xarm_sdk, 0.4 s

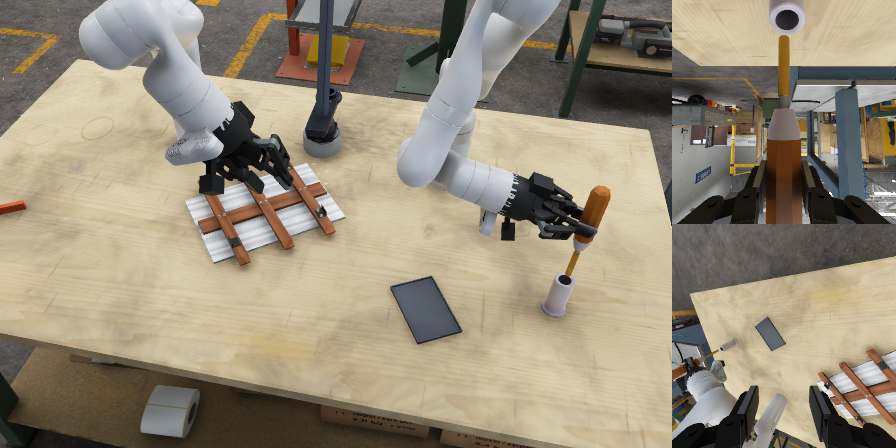R 576 54 387, -21 45 -87, -12 -89 -43, 50. L 418 568 251, 0 96 -27, -100 0 0, 30. Camera 1254 307 1014, -69 -15 -71, -21 98 0
right.set_servo_cartesian([576.0, 53.6, 386.7, -153.6, 13.9, -0.8])
right.set_gripper_position(496)
left.set_servo_cartesian([417.7, 568.4, 250.9, -179.4, 74.5, -89.6])
left.set_gripper_position(303)

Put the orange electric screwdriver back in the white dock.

right.set_servo_cartesian([576.0, 53.4, 386.6, -153.6, 14.0, -0.8])
left.set_servo_cartesian([417.4, 568.7, 244.0, -179.4, 74.7, -89.4])
left.set_gripper_position(0)
